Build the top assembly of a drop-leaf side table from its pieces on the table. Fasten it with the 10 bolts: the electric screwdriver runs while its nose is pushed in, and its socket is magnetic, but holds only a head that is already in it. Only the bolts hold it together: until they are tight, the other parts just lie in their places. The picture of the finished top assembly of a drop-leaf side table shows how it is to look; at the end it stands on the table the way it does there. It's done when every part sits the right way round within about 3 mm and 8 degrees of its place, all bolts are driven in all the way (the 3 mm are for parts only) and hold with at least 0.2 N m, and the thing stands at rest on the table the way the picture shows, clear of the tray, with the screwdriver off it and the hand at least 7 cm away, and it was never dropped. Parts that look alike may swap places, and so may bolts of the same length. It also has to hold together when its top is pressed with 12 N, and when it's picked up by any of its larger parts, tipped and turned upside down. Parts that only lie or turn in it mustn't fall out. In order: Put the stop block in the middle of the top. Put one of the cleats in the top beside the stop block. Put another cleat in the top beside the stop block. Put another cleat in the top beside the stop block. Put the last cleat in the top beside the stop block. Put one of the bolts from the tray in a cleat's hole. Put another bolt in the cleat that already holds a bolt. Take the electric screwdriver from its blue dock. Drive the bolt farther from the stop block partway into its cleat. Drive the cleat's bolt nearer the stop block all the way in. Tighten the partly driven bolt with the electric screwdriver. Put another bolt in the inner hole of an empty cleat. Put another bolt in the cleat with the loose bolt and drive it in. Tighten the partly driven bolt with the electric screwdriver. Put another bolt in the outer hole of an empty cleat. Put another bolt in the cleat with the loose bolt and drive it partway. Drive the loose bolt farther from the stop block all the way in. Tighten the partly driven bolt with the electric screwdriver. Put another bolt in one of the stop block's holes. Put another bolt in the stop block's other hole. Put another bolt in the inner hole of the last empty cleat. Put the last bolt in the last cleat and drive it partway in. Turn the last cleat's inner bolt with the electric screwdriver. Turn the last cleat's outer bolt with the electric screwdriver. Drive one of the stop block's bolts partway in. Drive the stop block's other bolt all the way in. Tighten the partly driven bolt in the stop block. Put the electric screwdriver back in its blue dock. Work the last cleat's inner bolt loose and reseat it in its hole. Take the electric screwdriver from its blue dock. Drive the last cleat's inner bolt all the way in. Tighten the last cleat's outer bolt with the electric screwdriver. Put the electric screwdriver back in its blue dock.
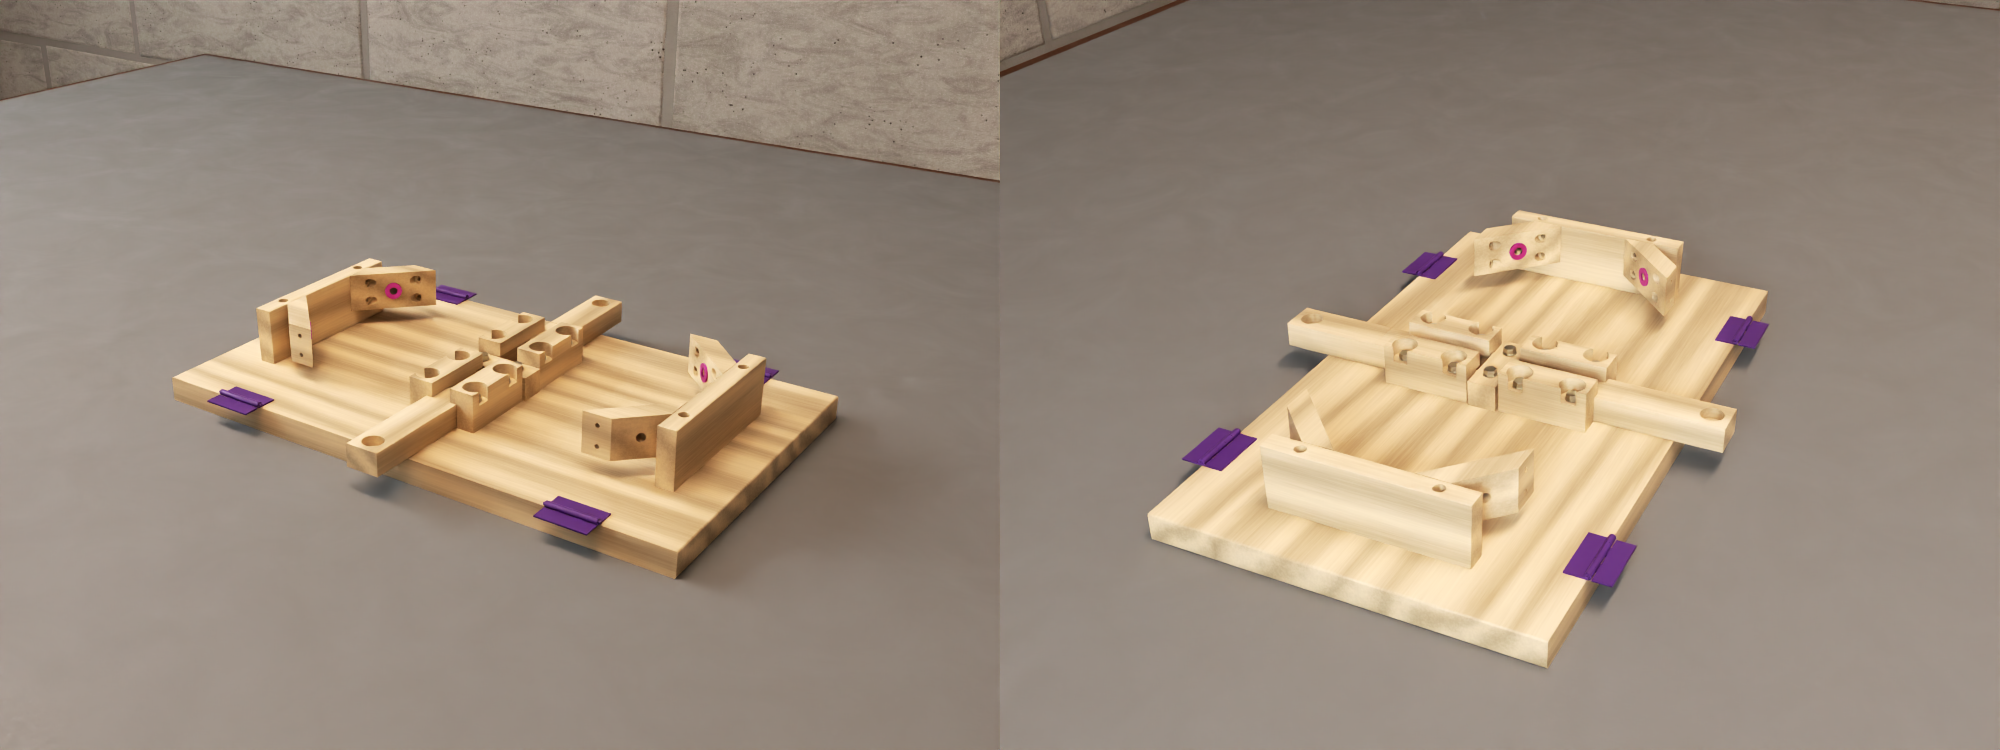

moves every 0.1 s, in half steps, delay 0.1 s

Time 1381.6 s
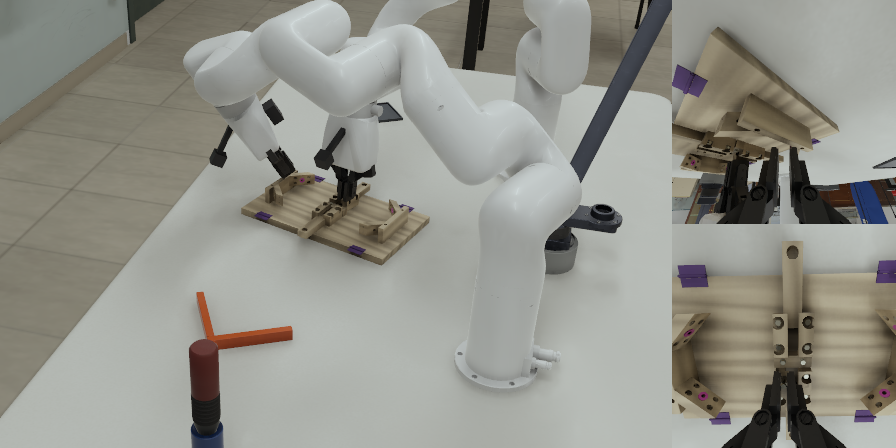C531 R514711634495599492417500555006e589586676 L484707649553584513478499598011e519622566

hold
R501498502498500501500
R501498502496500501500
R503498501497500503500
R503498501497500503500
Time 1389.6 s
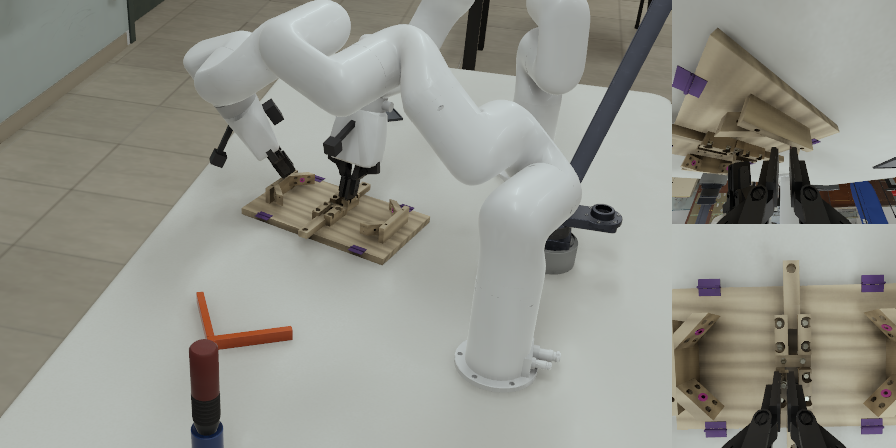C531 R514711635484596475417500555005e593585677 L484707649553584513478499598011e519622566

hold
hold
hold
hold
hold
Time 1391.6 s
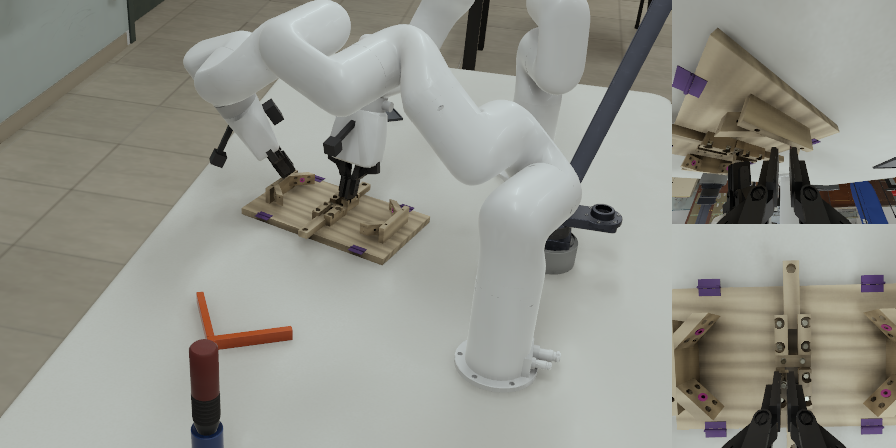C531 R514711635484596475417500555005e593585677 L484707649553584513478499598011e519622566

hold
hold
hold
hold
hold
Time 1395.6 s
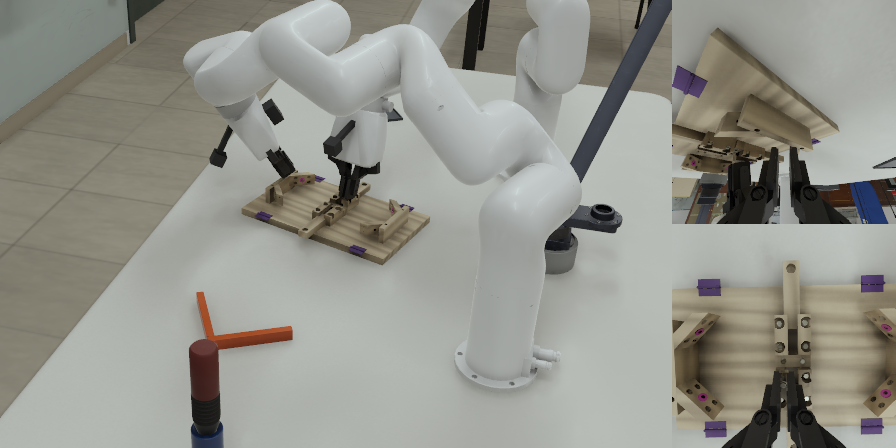C531 R514711635484596475417500555005e593585677 L484707649553584513478499598011e519622566

hold
hold
hold
hold
hold
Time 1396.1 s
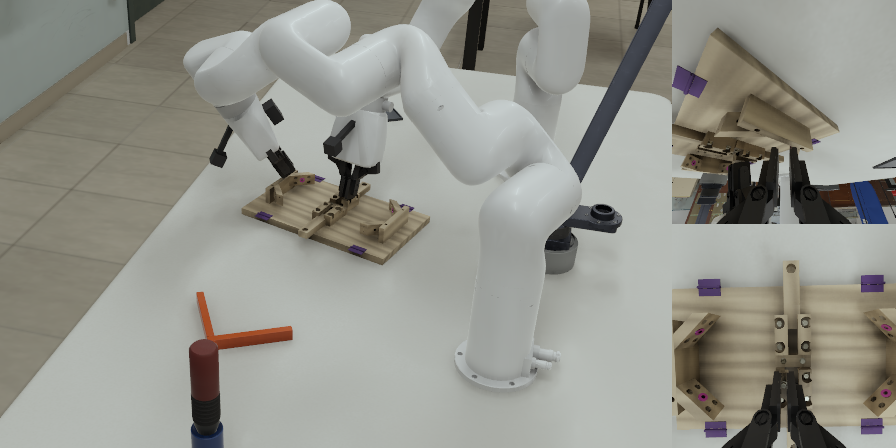C531 R514711635484596475417500555005e593585677 L484707649553584513478499598011e519622566

hold
hold
hold
hold
hold
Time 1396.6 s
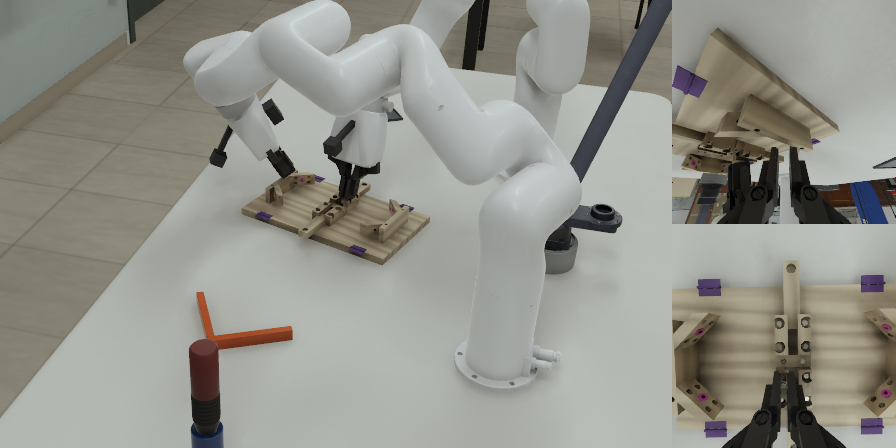C531 R514711635484596475417500555005e593585677 L484707649553584513478499598011e519622566

hold
hold
hold
hold
hold
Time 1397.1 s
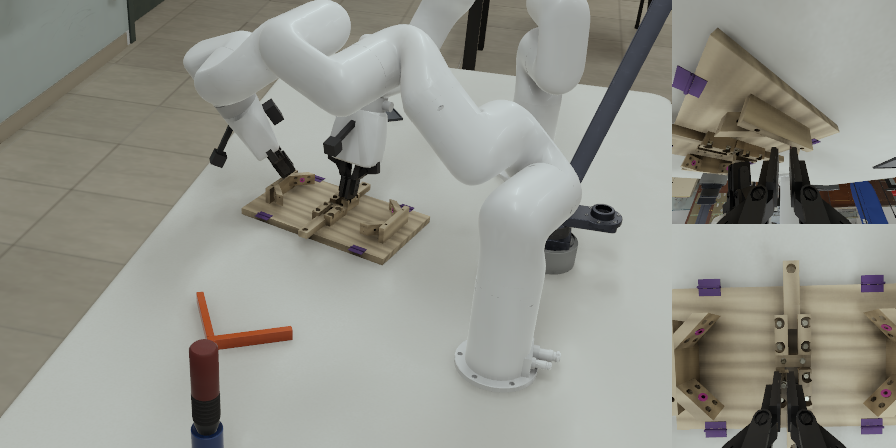C531 R514711635484596475417500555005e593585677 L484707649553584513478499598011e519622566

hold
hold
hold
hold
hold
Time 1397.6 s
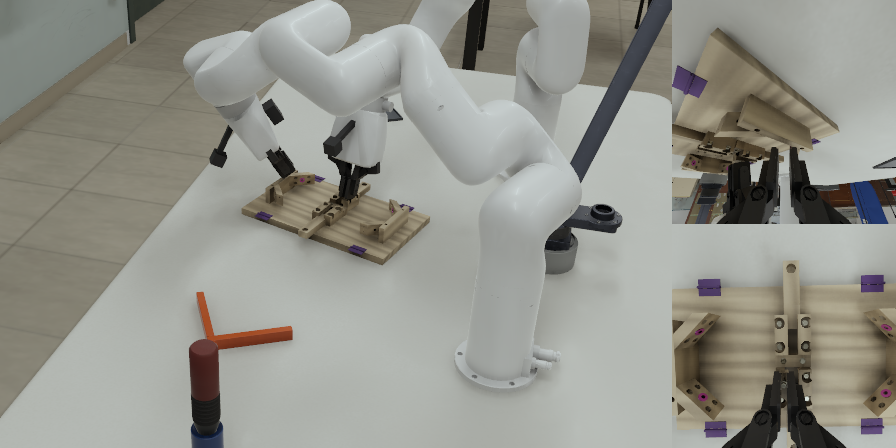C531 R514711635484596475417500555005e593585677 L484707649553584513478499598011e519622566

hold
hold
hold
R499500498499500498500
R497500497505500494500
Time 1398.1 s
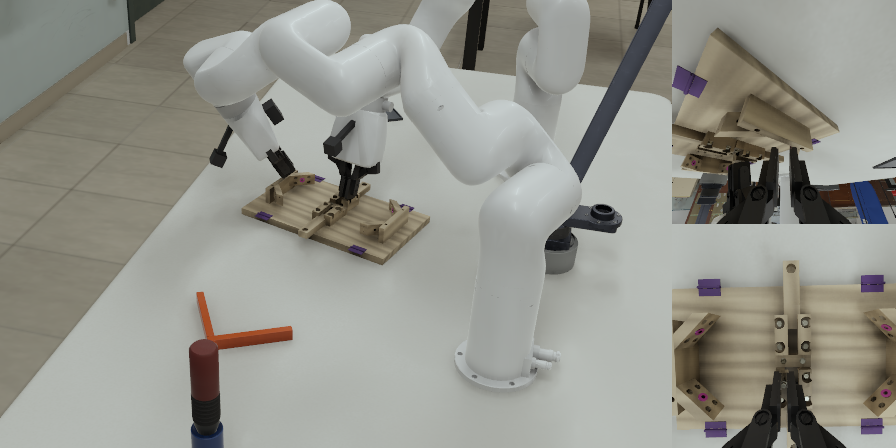C531 R514711635484596475417501555005e593585677 L484707649553584513478499598011e519622566

R496502495508498493500
R499504496510500493500
R499504496510500493500
R499504496510500493500
R499502496510500493500
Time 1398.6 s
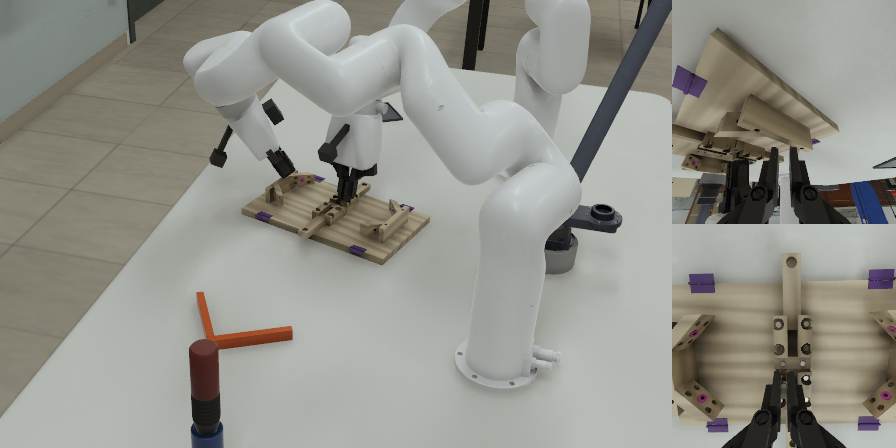C531 R514711634491598485416501555005e590586677 L484707649553584513478499598011e519622566

R498502494511500494500
R499502496509500495500
R499500496507500496500
R499502496505500496500
R499502498505500496500
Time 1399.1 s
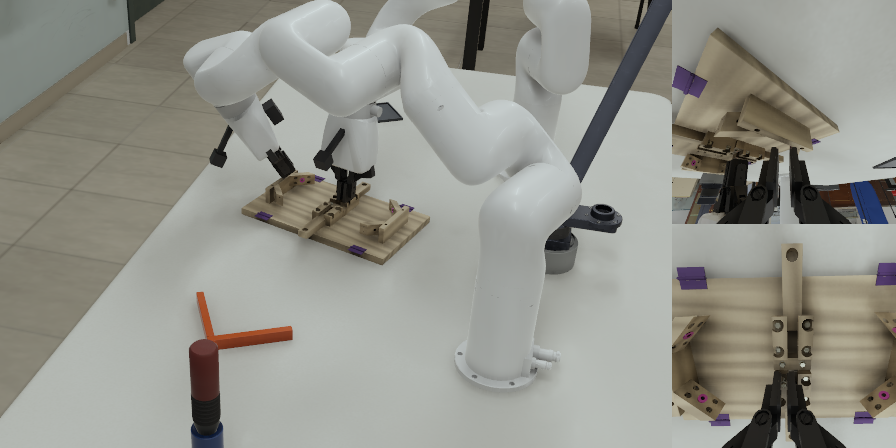C531 R513712634496600494416500555005e588587676 L484707649553584513478499598011e519622566

R499502498
hold
hold
hold
hold
R499502498500500500514
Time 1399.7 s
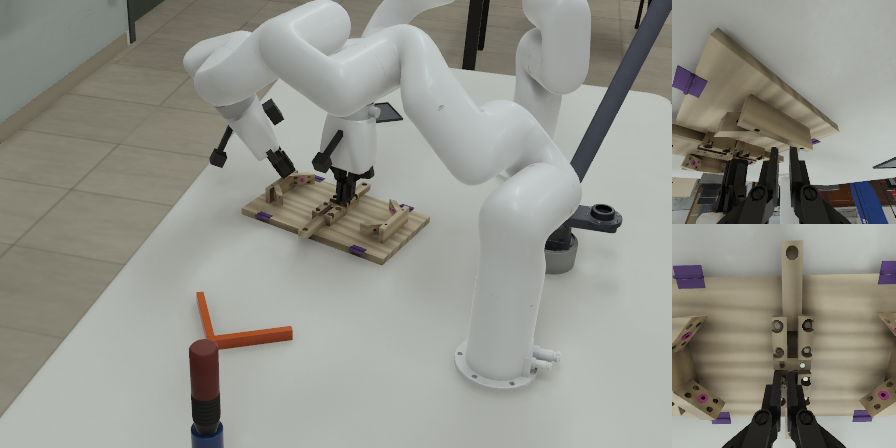C531 R513712633496600494416500555005e588587676 L484707649553584513478499598011e519622566

R499502498500500500508
hold
hold
hold
hold
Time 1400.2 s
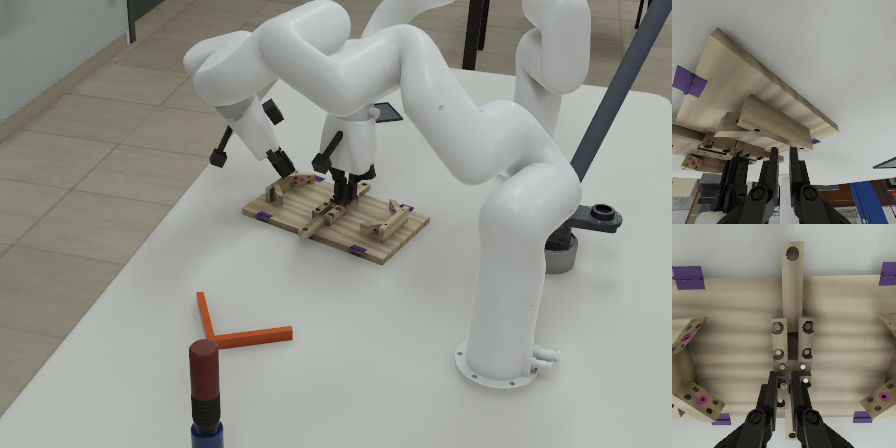C531 R513712633497600495416500555014e587587676 L484707649553584513478499598011e519622566

hold
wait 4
R500498500
R502494499501500497500
R503490501505500496500
R503486501509498495500
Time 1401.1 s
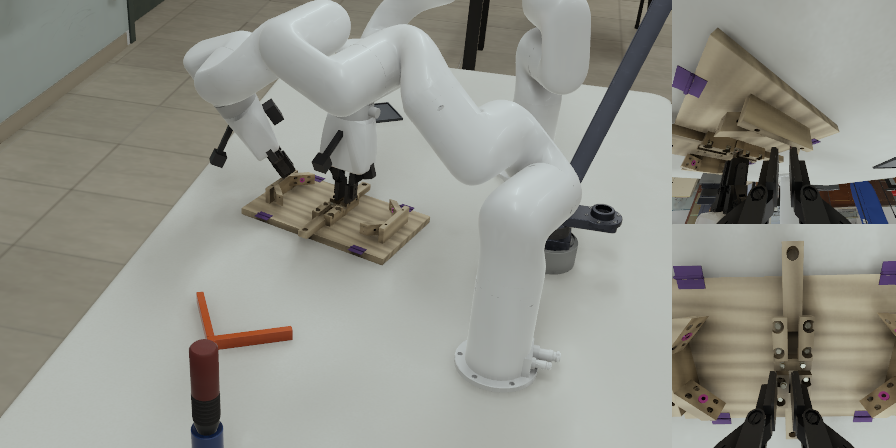C531 R513711633498600496417500555014e588587676 L484707649553584513478499598011e519622566

R503488501507498496500
R502490499503500497500
hold
R500498500502500499500
hold
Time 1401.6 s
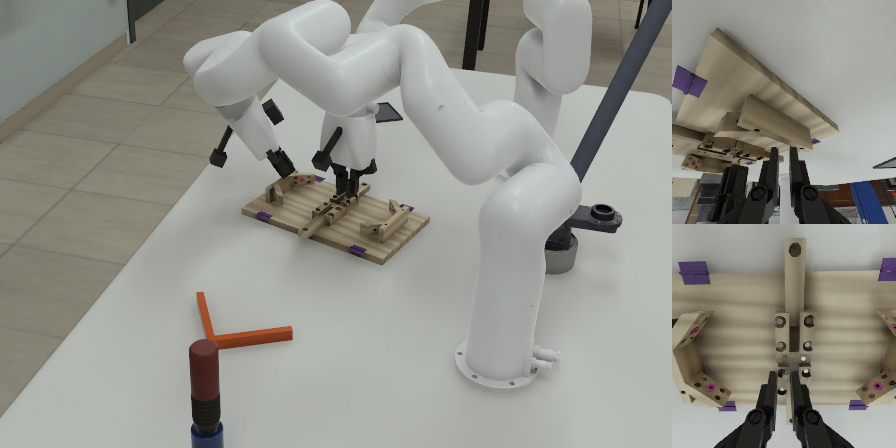C531 R514709634500600500416500555014e588587676 L484707649553584513478499598011e519622566

R500500500
hold
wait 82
R500502500
R498504501
R498506501
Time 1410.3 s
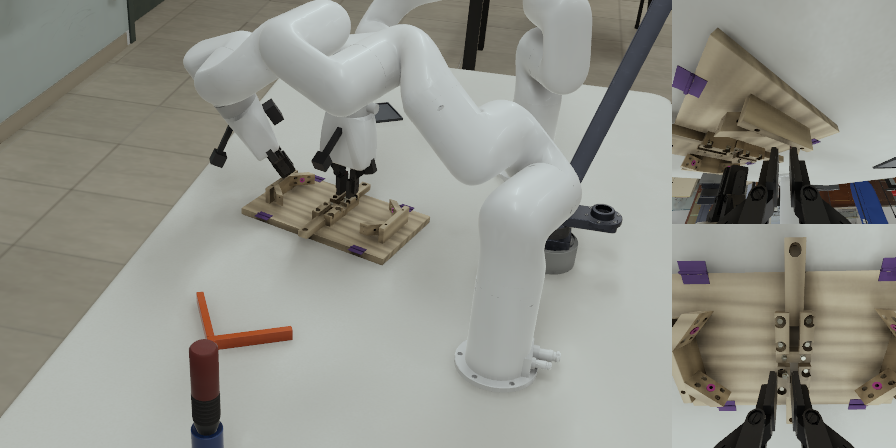C531 R514709634500600500416500554014e588587675 L484707649553584513478499598011e519622566

R498508501
R498510501
R500510500
R500510500
R502510499
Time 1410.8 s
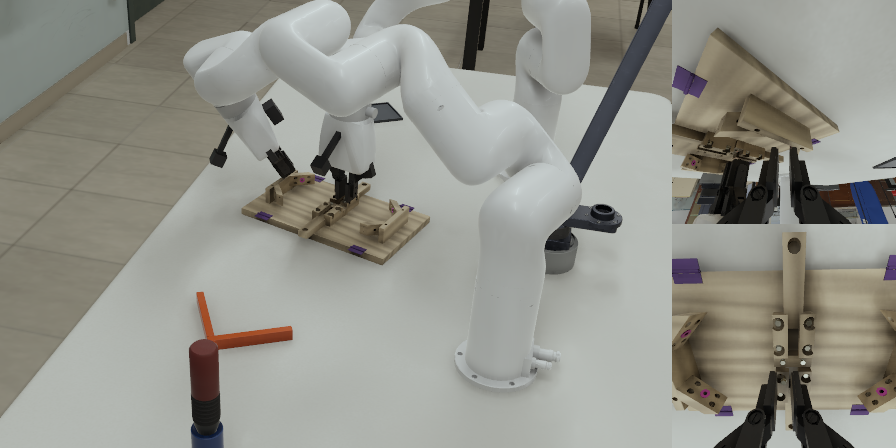C531 R513711633500600500416500555014e586587675 L484707649553584513478499598011e519622566

R502508499
hold
R500502500500500500486
hold
hold
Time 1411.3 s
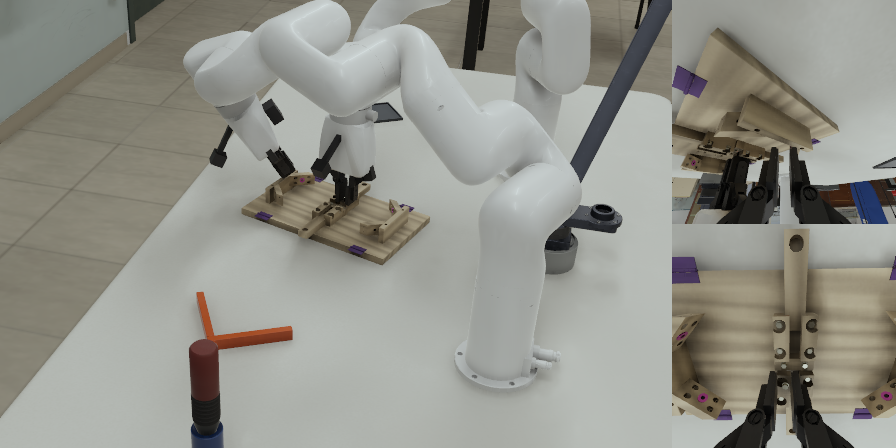C531 R514712633500600500416500555013e586588675 L484707649553584513478499598011e519622566

hold
hold
R500502500
hold
hold
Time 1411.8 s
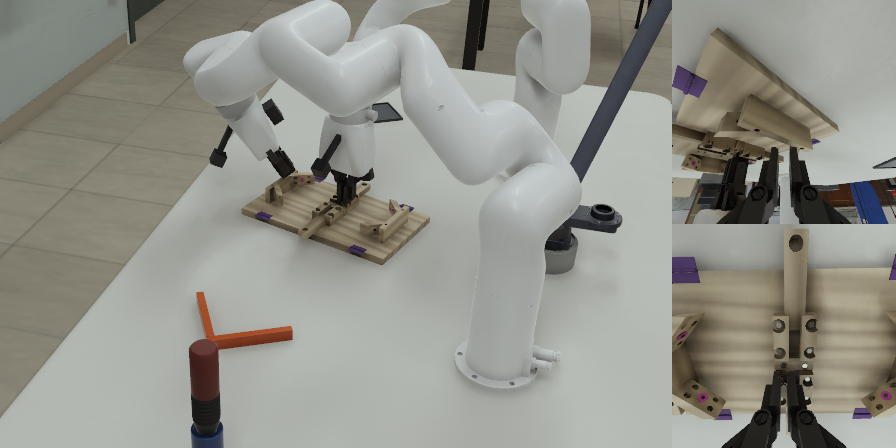C531 R514712633500600500416500555006e586588675 L484707649553584513478499598011e519622566

hold
hold
hold
hold
hold
R500500500498500501500
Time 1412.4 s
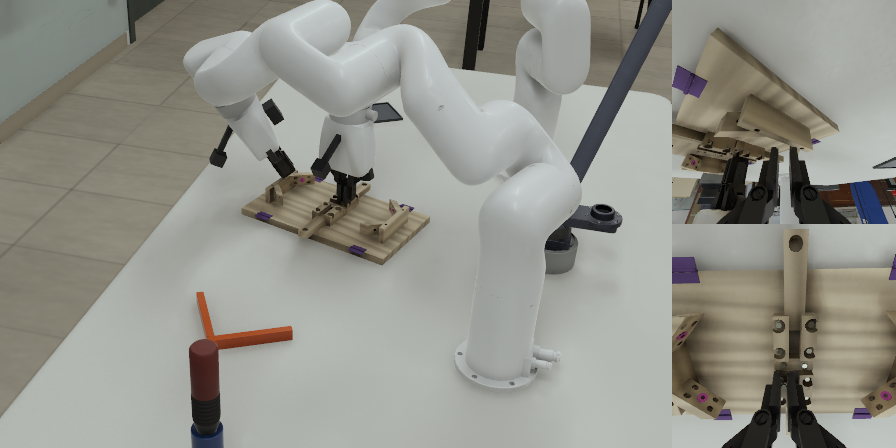C531 R514712633500600500416500555006e585588675 L484707649553584513478499598011e519622566

R501500502495500504500
R501498502495500504500
R501498502495500504500
R500498500494500502500
R500496500495500504500
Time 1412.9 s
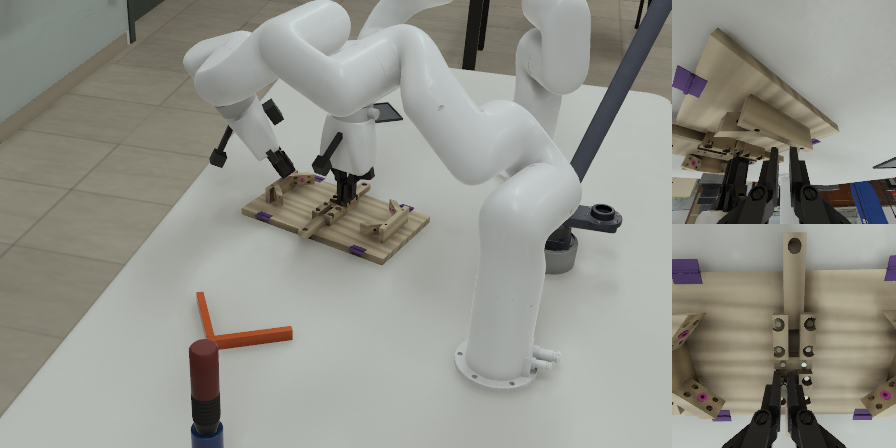C531 R514712634498600496416500555006e587587676 L484707649553584513478499598011e519622566

R501496502495500504500
hold
R501498502494500502500
hold
R500498500497500503500
